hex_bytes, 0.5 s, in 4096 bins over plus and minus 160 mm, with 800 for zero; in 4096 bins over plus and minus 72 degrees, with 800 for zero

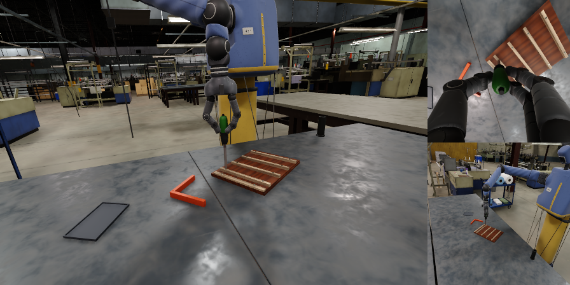R 24 181 714, 3 100 2, 100 -3 5, 16, tips 0 -20 176, 15 21 178, -15 14 177. Base. Camera 374, -2 31 95, 100 6 0

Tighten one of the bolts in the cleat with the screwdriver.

7FA7F283C800800800FED800800800800800800800800800800800800
